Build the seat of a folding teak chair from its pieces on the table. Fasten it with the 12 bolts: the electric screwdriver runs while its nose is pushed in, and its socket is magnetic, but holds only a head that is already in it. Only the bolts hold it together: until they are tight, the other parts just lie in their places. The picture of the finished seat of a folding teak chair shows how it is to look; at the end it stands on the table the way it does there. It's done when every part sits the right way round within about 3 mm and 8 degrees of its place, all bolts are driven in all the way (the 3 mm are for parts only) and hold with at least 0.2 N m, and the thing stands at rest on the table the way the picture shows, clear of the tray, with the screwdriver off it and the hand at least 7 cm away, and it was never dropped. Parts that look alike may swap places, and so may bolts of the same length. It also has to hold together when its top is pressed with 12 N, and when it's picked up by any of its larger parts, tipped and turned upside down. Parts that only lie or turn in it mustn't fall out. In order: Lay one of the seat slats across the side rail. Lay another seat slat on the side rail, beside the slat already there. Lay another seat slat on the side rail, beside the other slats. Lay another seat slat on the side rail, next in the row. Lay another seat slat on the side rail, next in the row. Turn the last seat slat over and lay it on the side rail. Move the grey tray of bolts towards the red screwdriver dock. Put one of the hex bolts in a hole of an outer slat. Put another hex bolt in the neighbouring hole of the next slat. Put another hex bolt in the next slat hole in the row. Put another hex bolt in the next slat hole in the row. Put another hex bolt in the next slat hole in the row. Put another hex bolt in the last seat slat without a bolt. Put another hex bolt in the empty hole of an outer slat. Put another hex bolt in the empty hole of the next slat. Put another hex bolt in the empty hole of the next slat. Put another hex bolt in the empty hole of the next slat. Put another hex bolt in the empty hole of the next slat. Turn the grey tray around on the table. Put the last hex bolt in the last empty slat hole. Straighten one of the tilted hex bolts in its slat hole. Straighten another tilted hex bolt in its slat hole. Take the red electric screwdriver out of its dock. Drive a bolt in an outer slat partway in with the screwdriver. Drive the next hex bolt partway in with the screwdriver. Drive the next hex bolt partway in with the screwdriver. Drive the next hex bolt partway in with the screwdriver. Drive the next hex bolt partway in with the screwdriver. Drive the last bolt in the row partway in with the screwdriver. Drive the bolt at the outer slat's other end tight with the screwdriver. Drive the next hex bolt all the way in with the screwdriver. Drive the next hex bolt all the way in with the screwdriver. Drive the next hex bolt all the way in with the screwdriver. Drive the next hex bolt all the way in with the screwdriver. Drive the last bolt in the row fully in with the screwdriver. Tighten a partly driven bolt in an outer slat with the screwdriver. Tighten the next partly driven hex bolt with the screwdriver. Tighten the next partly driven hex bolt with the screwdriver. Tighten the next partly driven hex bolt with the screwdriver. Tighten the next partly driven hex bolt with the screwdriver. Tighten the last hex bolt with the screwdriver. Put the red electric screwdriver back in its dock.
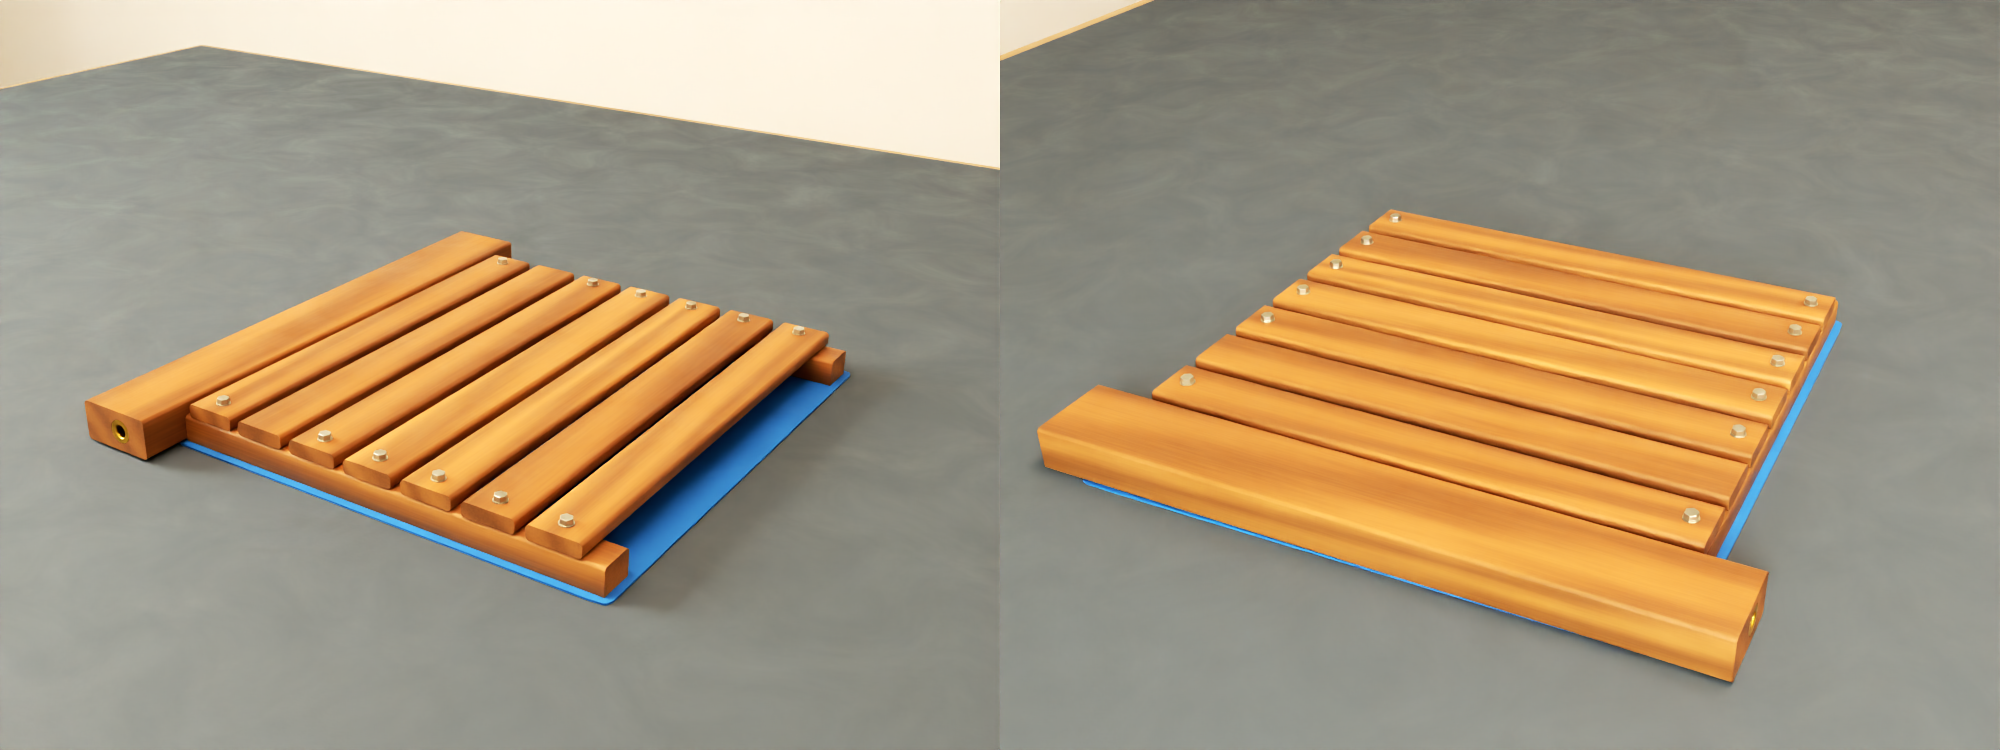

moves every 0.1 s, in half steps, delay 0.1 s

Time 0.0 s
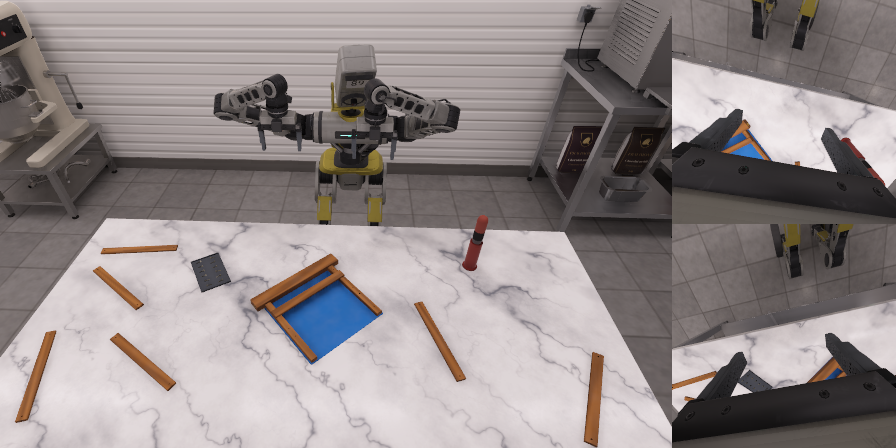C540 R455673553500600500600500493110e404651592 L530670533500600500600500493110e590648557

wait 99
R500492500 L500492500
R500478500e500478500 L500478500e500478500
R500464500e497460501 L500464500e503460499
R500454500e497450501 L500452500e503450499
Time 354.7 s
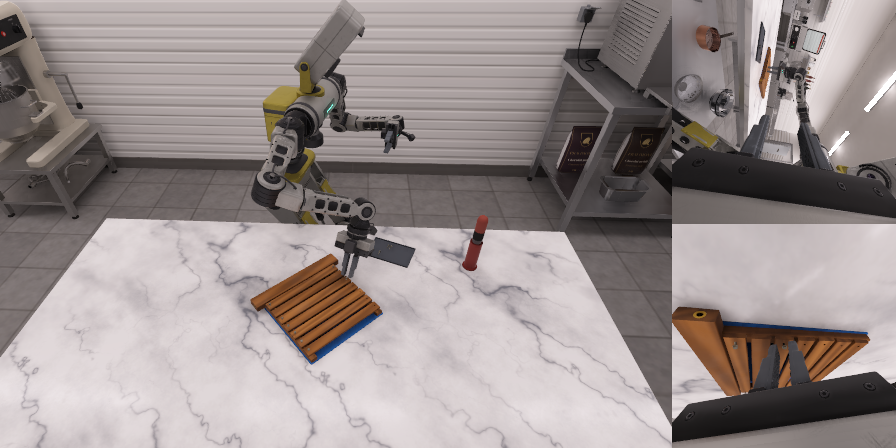C540 R507734465477588458587500452014e453662482 L552709618467499406500400501040e506722701

R515478521512538488500
R521492528515550485500
R524502532517556481500
R527504535517558479500
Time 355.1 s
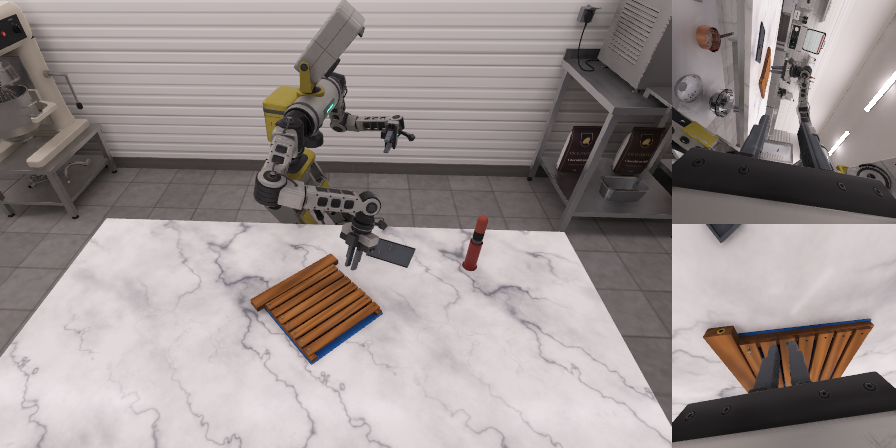C540 R511731470476593474569497427014e454661481 L552709618467499406500400501040e506722701

R527504535516556478503
R530504532512556477500
R531504530510558476505
R532502528506558476500
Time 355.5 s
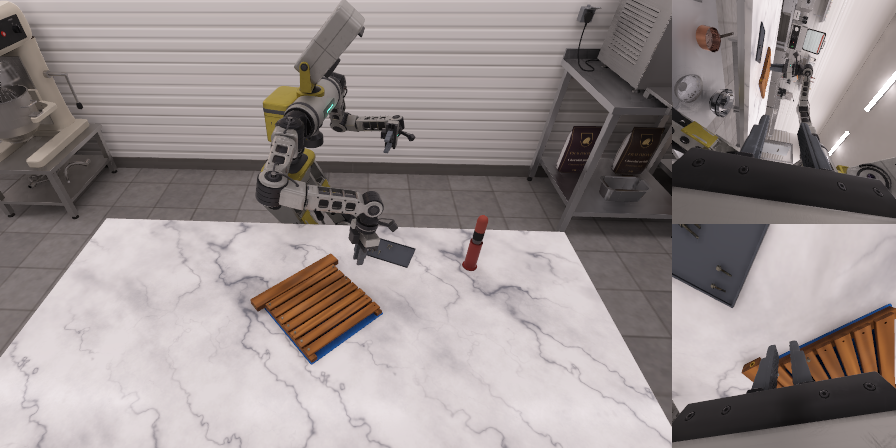C540 R517732477485599493530498405022e455662481 L552709618467499406500400501040e506722701

R532502526504556476504
R534502527500556474500
R532502526498558473500
R530502521496558474500
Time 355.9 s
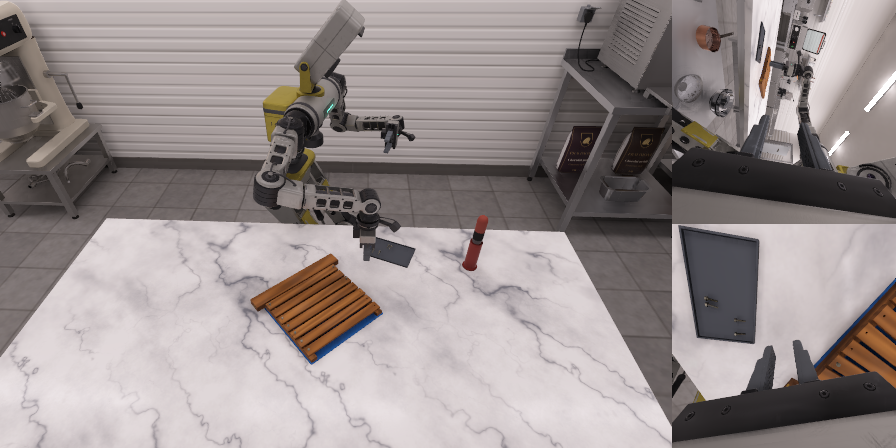C540 R525732484503600497487498401026e453662482 L552709618467499406500400501040e506722701

R531502519491558475500
R531502519488558476500
R528502520488558478500e518498499
R526500520485558479500 Le502506501
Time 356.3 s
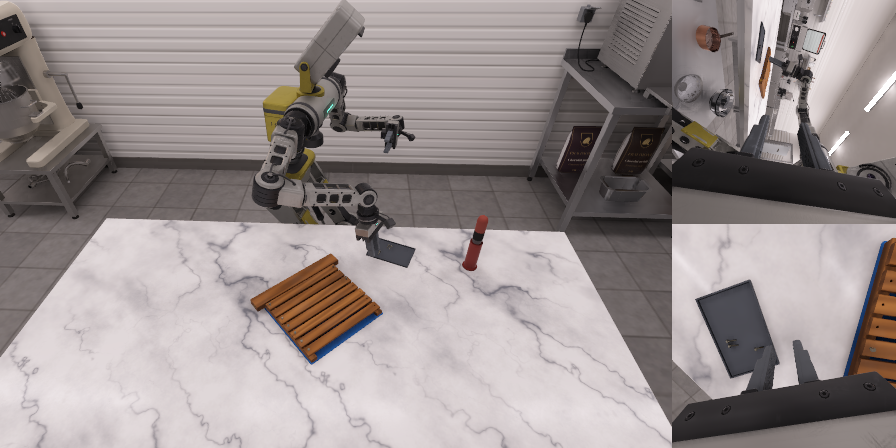C540 R531733488518597485445497417026e452662482 L552709618467499406500400501040e506722701

R525500519482558482500e545502497
R525498517481558483500 Le502506501
R524498516478558484500e578502500
R518502518476558490500
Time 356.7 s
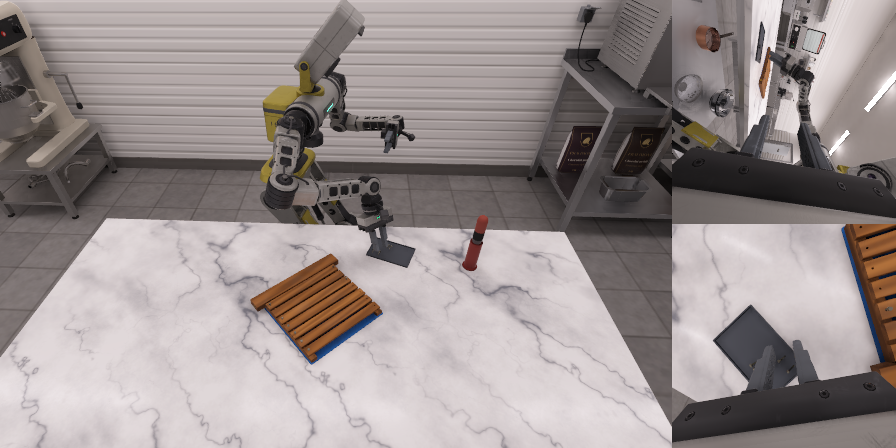C540 R537733492519591464414498449026e462664481 L552710618467499406500400501040e506721701

R521494517476558490500
R518502518476560494500
R518502518476560496500
R517500522474558500500
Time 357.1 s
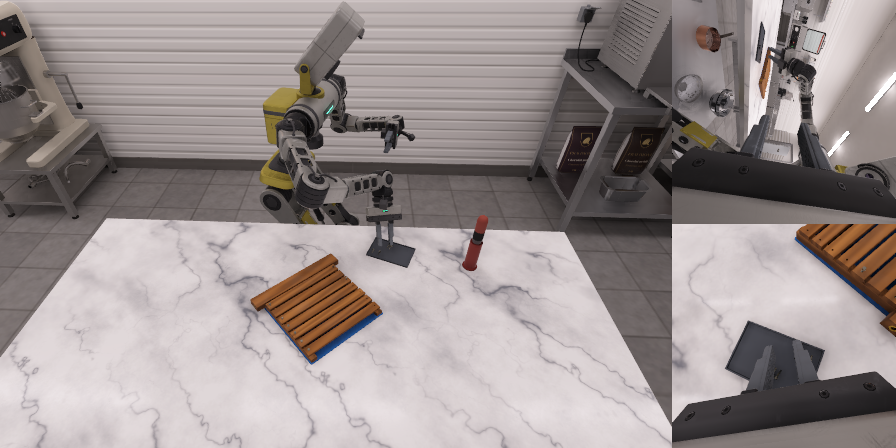C540 R541732496503581442400497491026e483666484 L552709618467499406500400501040e506723701

R515500521475558503500e596516551
R514500523474556504500e595498557
R513500525475554507500e591486564
R513504521479548504500e573494559
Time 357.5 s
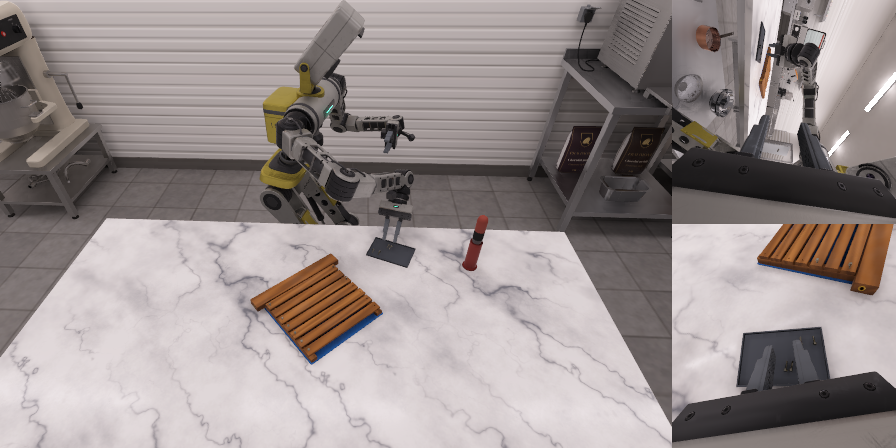C540 R545733501473568432406497535026e505669495 L552710618467499406500400501040e506722701

R511514515484536502500e553500550
R505526509492520503500e533504535
R503528503e519500521
R499522502500502500500
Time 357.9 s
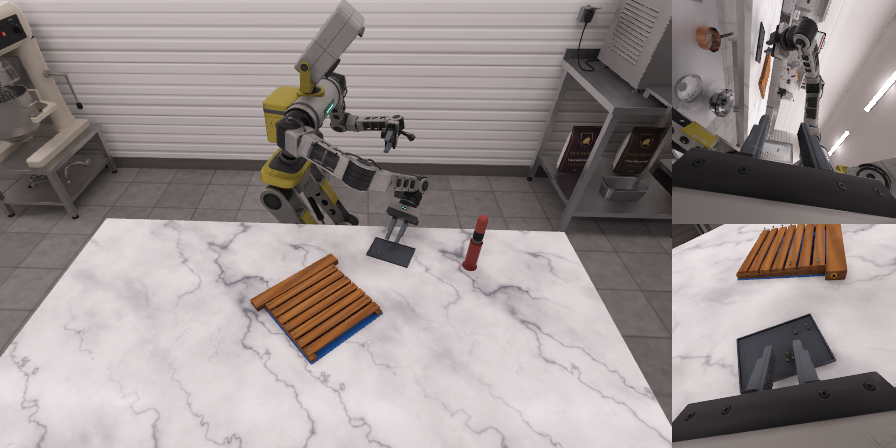C540 R547736504455560434417499556026e517668506 L552709618467499406500400501040e506722701

hold
hold
hold
hold
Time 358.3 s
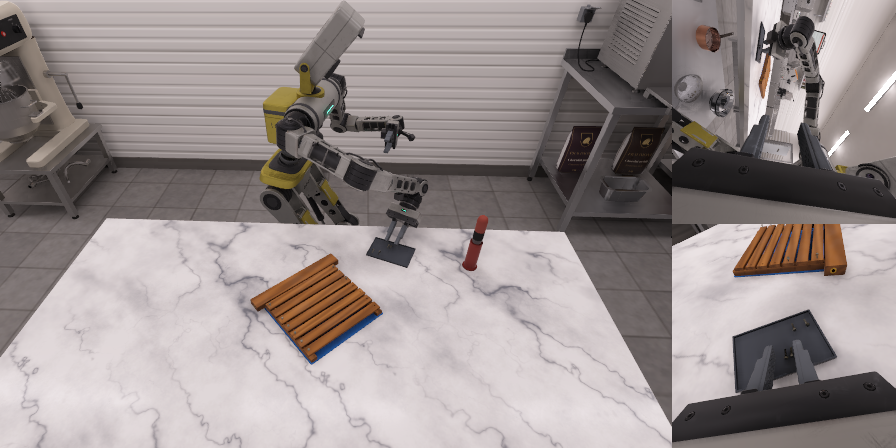C540 R547738504455560434417500556026e518669507 L552709618467499406500400501040e506723701

Re505488504
Re511474509
Re514468514 Le500500500
Re512472514
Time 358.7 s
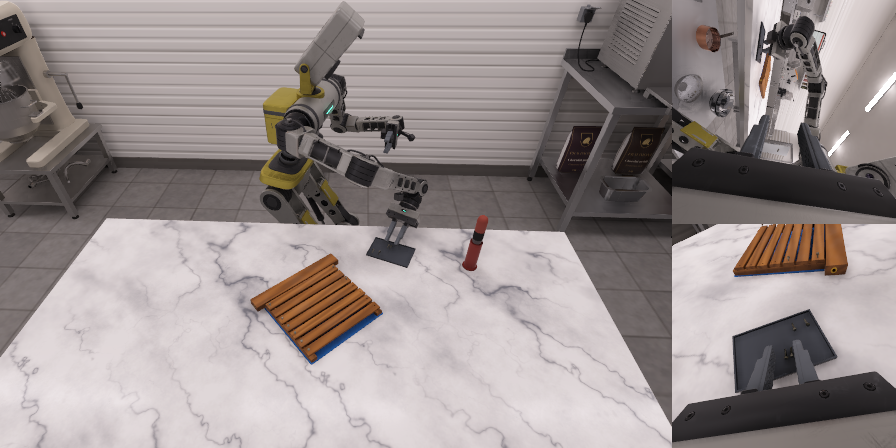C540 R547738504455560434417500556026e520666508 L552710618467499406500400501040e506723701

hold
R500502500
hold
hold
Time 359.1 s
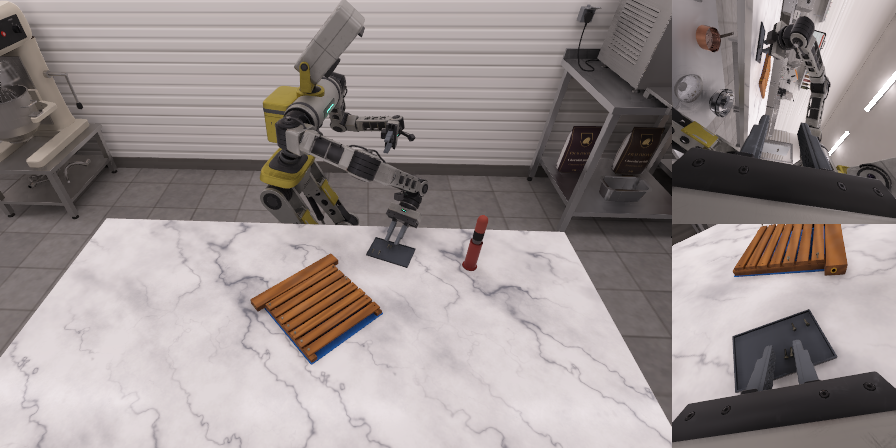C540 R547738504455560434417499556026e521663510 L552709618467499406500400501040e506722701

hold
hold
hold
hold
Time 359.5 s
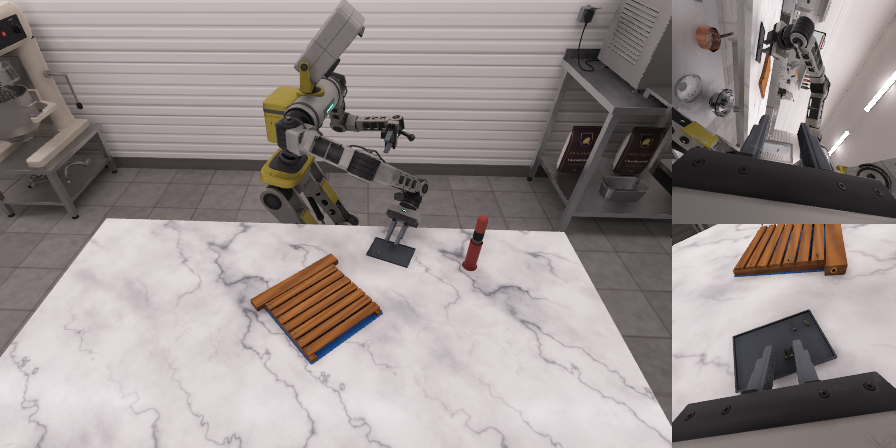C540 R547738504455560434417499556026e521663510 L552709618467499406500400501040e506722701

R500500500500500500491
R500504506500504500500
R497508512500510500495
R496512514500512500500
